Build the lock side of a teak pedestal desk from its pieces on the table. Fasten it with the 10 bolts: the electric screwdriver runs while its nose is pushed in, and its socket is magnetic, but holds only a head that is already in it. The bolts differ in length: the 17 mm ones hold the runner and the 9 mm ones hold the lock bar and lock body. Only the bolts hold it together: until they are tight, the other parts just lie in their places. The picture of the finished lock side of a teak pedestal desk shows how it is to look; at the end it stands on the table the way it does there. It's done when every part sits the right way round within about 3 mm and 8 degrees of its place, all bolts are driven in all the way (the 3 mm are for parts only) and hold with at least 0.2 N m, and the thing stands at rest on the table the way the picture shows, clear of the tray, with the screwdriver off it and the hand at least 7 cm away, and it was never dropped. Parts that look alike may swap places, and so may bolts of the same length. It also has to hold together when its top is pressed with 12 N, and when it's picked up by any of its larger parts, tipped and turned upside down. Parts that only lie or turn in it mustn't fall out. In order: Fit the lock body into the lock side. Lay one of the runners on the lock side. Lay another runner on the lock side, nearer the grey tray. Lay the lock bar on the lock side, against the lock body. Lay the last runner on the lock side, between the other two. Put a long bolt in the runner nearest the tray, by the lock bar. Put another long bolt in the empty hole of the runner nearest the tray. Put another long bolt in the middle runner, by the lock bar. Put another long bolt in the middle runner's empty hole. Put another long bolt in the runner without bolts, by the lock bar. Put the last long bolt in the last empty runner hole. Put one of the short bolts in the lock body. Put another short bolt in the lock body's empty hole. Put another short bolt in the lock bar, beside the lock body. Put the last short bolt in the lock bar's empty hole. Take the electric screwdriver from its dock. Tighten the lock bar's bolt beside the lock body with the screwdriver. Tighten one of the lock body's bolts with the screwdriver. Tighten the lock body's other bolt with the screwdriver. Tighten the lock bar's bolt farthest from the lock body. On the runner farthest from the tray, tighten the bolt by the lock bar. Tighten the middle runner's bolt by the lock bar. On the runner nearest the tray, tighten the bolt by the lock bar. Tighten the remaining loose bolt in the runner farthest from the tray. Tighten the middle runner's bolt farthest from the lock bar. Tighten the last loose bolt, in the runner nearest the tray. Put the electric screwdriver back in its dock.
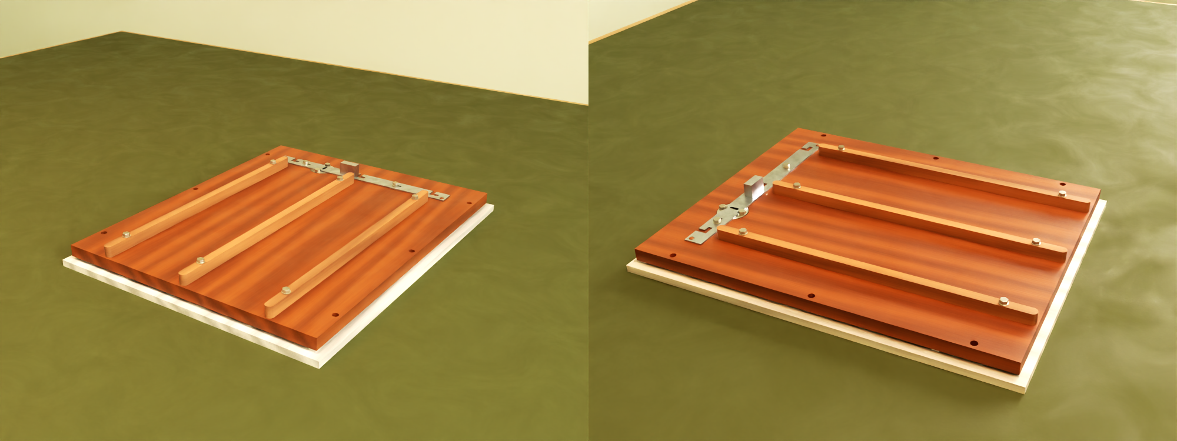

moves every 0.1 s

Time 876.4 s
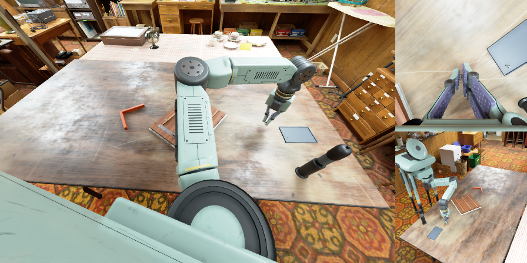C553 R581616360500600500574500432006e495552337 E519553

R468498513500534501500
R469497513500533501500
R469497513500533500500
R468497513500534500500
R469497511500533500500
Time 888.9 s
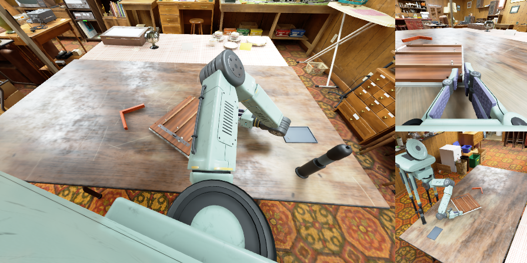C553 R537621375423526558560500580012e516547336 E519553

hold
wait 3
R500501500
R500502500
R500503500
hold
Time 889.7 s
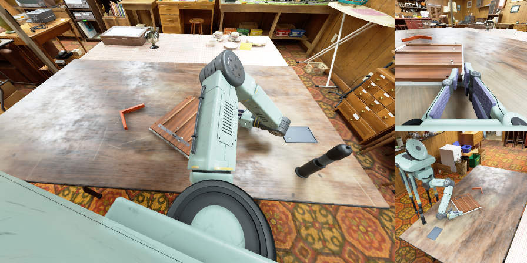C553 R537621375423526558560500580012e516547336 E519553

R500502500
hold
hold
hold
R500501500
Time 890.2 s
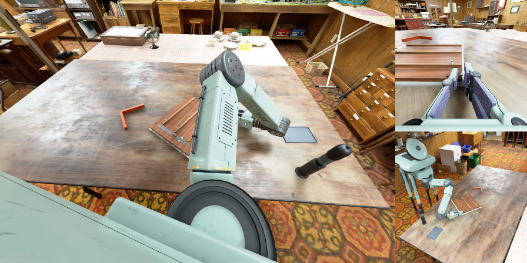C553 R537621375422526558560500580012e516548336 E519553

hold
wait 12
R500501500500500500488
hold
hold
hold
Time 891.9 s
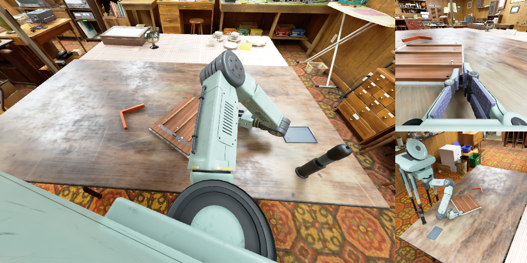C553 R537621375422526558560501580007e516548336 E519553

hold
hold
hold
hold
hold
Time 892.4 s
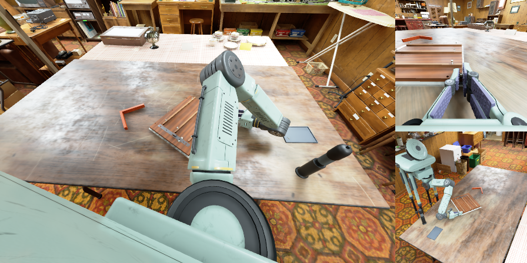C553 R537621375422526558560500580006e516548336 E519553

hold
hold
hold
hold
hold
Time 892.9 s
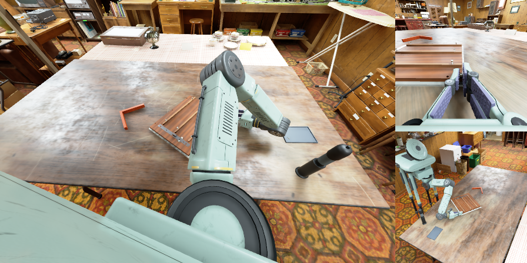C553 R537621375422526558560500580006e516548336 E519553

hold
hold
hold
hold
hold
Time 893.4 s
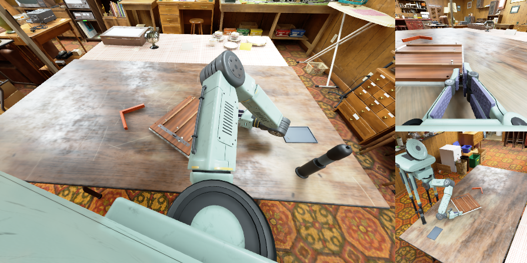C553 R537621375422526558560500580006e516548336 E519553

R500501500499500499500
R500499500498500497500
R500496500496500495500
R500492501494500491500
R499488502491500488500
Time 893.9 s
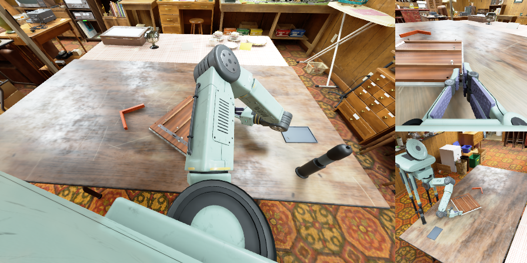C553 R537619375426537556560500580006e512544335 E519553

R498486502489500487500
R497485501489501486500
R494487497490502486500
R489489492490505488500e456487489
R482492486490508489500e443499489
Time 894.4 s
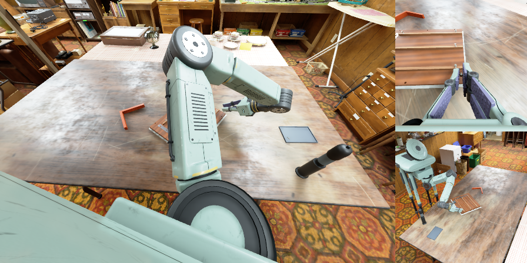C553 R534612373441564549564501576006e493534330 E519553

R476494482490510490500e433510487
R474496480491512491500e431518484
R473498479490512491500e434516478
R473500479490512492500
R472501478489512492500e443509465
